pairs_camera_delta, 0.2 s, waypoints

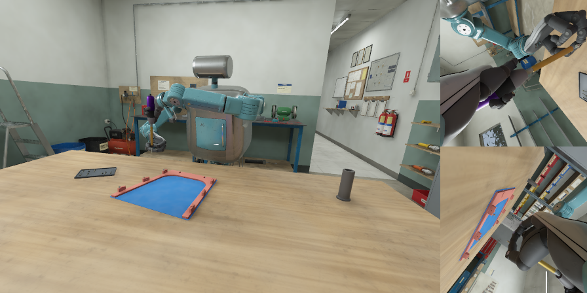R -315 18 911, -17 41 -90, 99 9 -15, 0, tips 18 41 106, 20 53 108, 6 46 62. L -356 -139 870, -94 34 -4, 11 20 -97, 0, tips 66 -96 79, 21 -30 75, 5 -27 62. Base. Camera 353, 4 -97 -24

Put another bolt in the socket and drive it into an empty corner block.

R: position x=+0 y=-1 z=+0 rotation rx=-0.1 ry=+0.1 rz=-0.5 thumb thumb_x=+1 thumb_y=+4 thumb_z=-2 index index_x=+0 index_y=-6 index_z=-5 | L: position x=+0 y=-8 z=-2 rotation rx=+0.0 ry=+0.1 rz=-0.3 grip=+1 thumb thumb_x=-1 thumb_y=+0 thumb_z=+1 index index_x=+0 index_y=+0 index_z=-7 middle middle_x=+0 middle_y=-5 middle_z=-5 | base forward=+0 left=+0 turn_left=+0.0
